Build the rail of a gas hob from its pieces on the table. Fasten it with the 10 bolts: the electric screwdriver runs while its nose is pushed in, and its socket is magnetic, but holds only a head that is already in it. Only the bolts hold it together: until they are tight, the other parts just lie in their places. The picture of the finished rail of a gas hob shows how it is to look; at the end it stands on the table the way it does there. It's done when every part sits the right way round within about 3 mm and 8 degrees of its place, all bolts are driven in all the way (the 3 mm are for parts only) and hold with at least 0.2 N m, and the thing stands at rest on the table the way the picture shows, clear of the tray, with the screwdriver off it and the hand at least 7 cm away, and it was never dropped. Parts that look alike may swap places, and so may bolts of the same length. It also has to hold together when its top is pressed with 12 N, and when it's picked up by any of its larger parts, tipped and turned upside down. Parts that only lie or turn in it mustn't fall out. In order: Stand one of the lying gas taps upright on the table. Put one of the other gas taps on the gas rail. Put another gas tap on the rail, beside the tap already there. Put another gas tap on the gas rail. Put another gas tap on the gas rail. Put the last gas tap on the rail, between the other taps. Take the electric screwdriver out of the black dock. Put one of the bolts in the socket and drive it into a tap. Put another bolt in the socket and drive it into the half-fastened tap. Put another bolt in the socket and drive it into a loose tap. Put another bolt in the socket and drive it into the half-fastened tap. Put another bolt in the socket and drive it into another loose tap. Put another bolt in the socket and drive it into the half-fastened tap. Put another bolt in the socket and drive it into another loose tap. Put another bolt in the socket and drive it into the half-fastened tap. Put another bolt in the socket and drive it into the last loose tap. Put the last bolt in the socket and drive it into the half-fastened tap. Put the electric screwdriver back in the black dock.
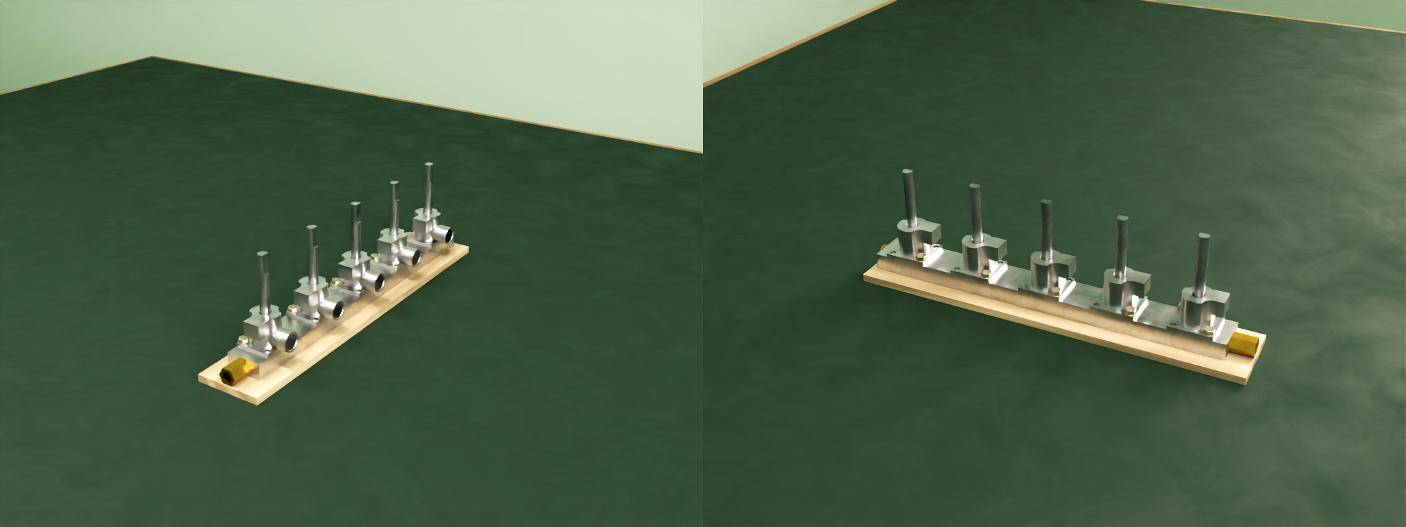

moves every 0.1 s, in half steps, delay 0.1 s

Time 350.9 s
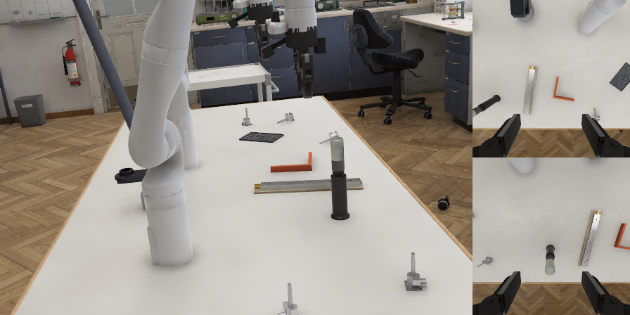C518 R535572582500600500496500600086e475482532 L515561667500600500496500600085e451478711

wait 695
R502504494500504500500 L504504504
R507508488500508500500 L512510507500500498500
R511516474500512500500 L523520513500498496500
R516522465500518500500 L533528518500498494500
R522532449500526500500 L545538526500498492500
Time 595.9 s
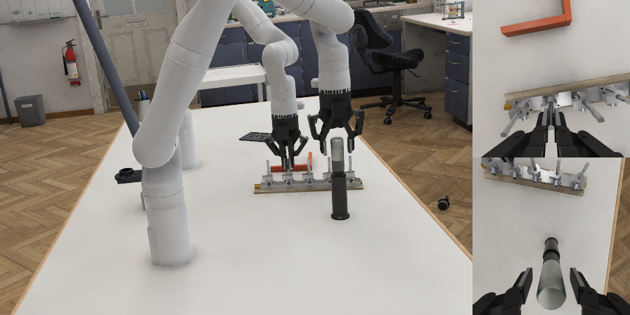C518 R553611582500600500600500504056e499491543 L526635636500600501595500470008e488497672

R500504500500500500460
R500502500500500500460
R500500500500500500460
R500500500500500500490
R500500500500500500490
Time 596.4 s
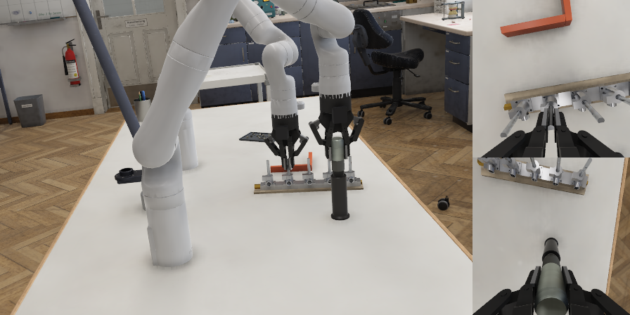C518 R553612582500600500600500504032e499491543 L526635636500600501595500470008e488497672

R500500500500500500490
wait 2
R500494500
R500484500
R500464500
R502446502
R502432500
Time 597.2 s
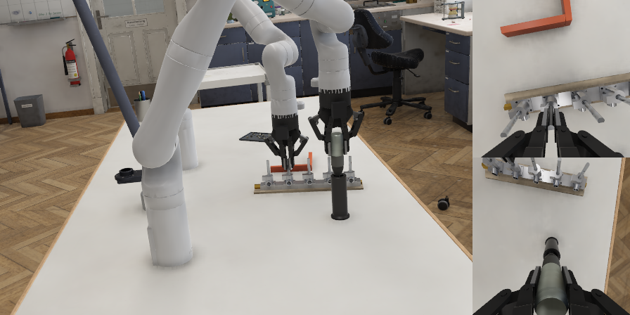C518 R553606582500600500600500504032e496489543 L526635636500600501595500470008e488497672

R500424500
R500418500
R500420500
R500428500
R500436500
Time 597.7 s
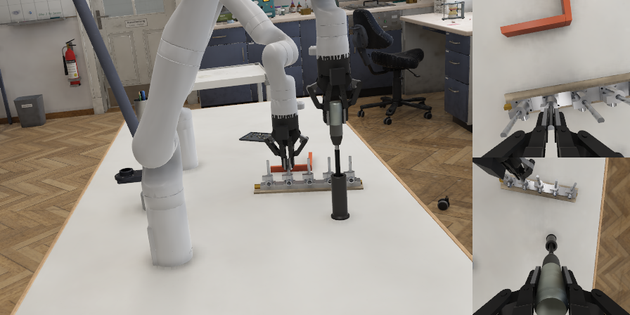C518 R553586582500600500600500504032e488486542 L526635636500600501595500470008e488497672

R500452500
R500470502
R500486502
hold
hold
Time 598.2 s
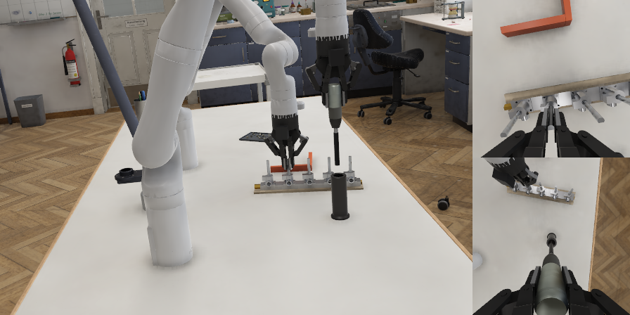C518 R553579582500600500600500504032e487485542 L526635636500600501595500470008e488497672

hold
Re494498510 Le462502456
hold
L500502500
hold
hold
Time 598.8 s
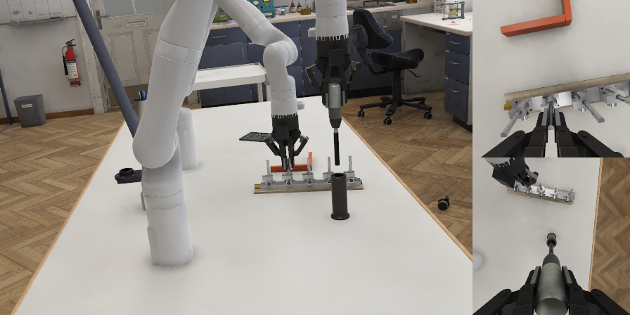C518 R553579582500600500600500504032e486485544 L526635636500600501595500470008e483497667

hold
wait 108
L500502500500500500520
hold
hold
hold
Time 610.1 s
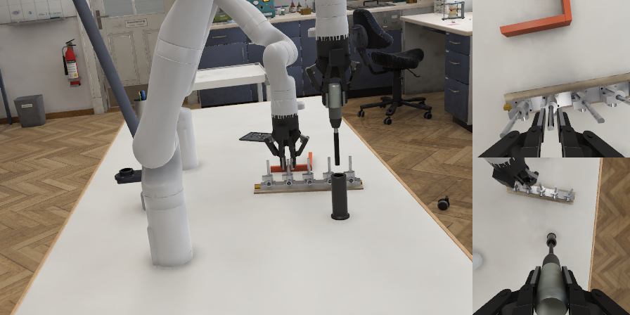C518 R553579582500600500600500504032e486485544 L526636636500600502595500470027e483497667

hold
hold
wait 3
L500496500
L500492500
L502484502
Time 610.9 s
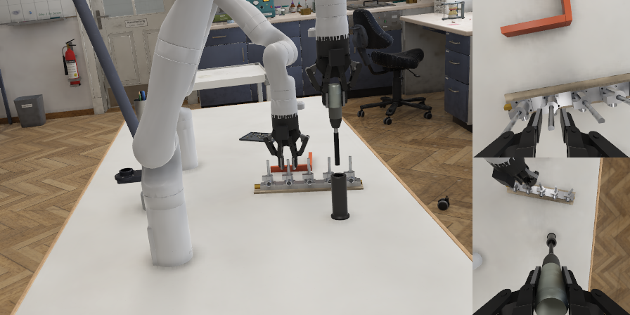C518 R553579582500600500600500504032e486485544 L526635636500600501595500470028e483497667

L502476506
L505470514500498500500
L509468526500494500500
L514474545498490502500
L519482561498486502481
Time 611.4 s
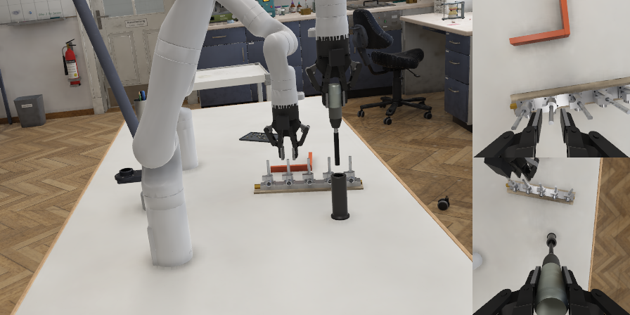C518 R553579582500600500600500504032e486485544 L527628642500600501596500473028e480493673

L522494579498482502500
L524500589496480500500
L527506599496478500500
L525512601496478500500
L523514601496478500500
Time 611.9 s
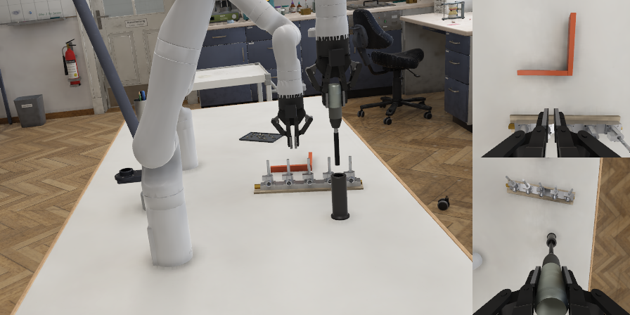C518 R553579582500600500600500504032e486485544 L534628666500600498600500491008e483490684

L519514599496478500500
L517510597496478500500
L513508601498476500500
L509508605498476500500
L505510606496476500500
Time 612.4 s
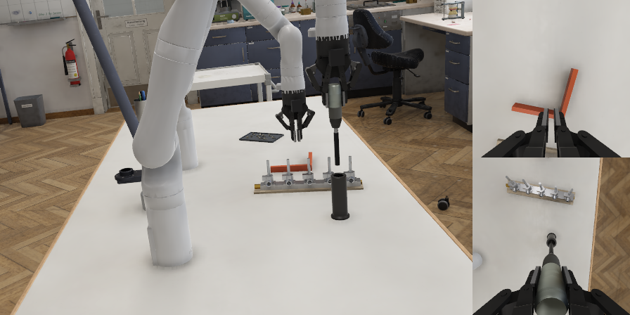C518 R553579582500600500600500504032e486485544 L538631692501600495599500512008e488490697

L501512610496476500500
L499516610496478498500
L493518608496478498500
L487516602496476498500
L483512599498476498500
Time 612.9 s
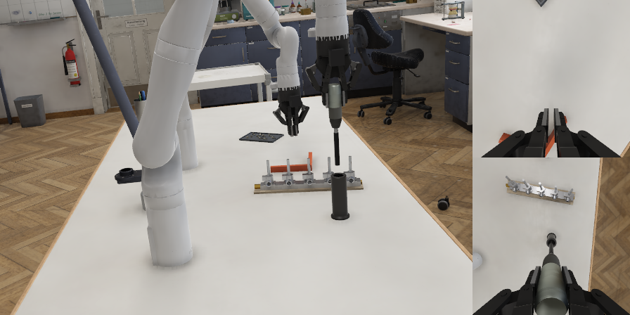C518 R553579582500600500600500504032e486485544 L536635721503600491594500533008e492491712

L479512601498478500500
L479512603496478498500
L477514603496478498500
L471512601498476498500
L465512600498476498500e491508568
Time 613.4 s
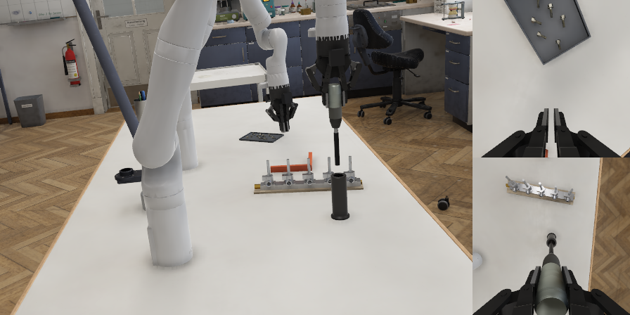C518 R553579582500600500600500504032e486485544 L530639747507599489585500552008e493493728

L465510596498478498500
L470512589498480498500
L476508575498484498500
L479506563498486498500
L486504543498490498500
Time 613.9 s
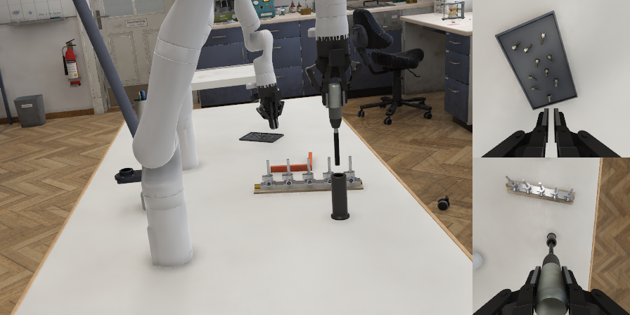C518 R553579582500600500600500504032e486485544 L522641769511599488575500566008e490496743

L489504529500494500500
L495500516500496500500
hold
hold
hold
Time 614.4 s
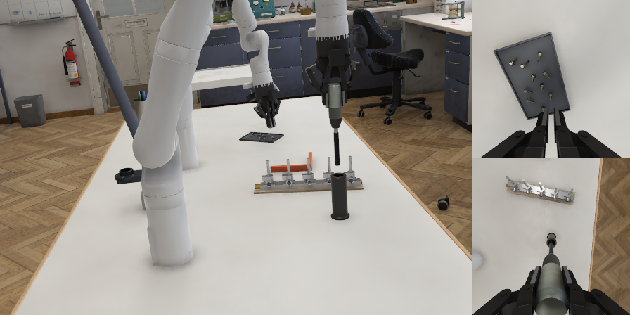C518 R553579582500600500600500504032e486485544 L521641773511599488573500569008e490496746

hold
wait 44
L500504500
L500510500
L500522500
L498532500502498500500
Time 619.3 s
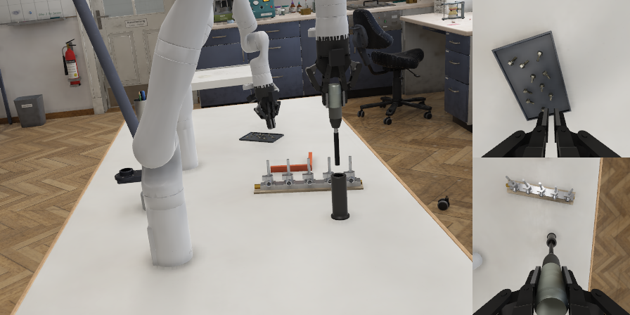C518 R553579582500600500600500504032e486485544 L521643773511599488573500568008e491497747

L498536500
L500530500
L500520500
L498512498
L500506500500500500492
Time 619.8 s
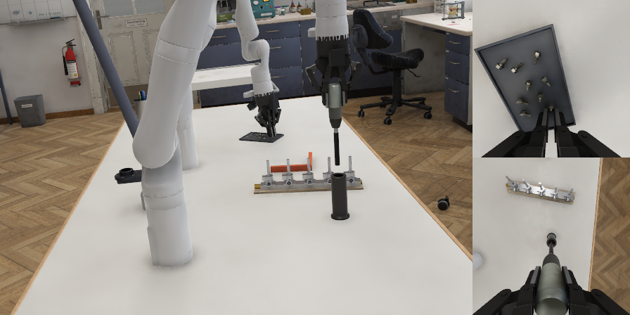C518 R553579582500600500600500504032e486485544 L521650773511599489572499569008e494501751

hold
hold
hold
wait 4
L500498500
L500490500
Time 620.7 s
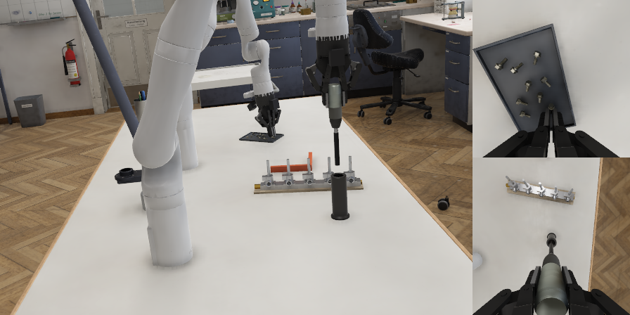C518 R553579582500600500600500504032e486485544 L521650773511599489572500569003e494501751

L500474500
L500458500
L500456500
L500468500
L500482500
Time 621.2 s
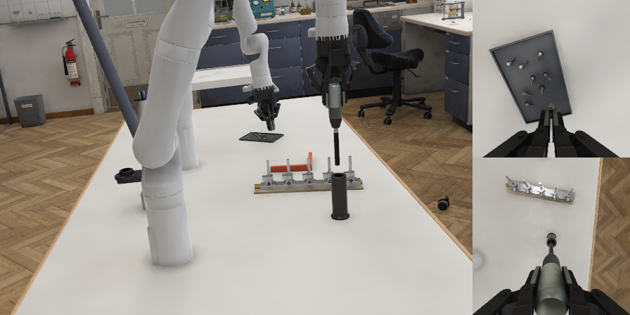C518 R553579582500600500600500504032e486485544 L520642773511599489572499569003e490496745

L502492500
hold
hold
hold
Le513502487
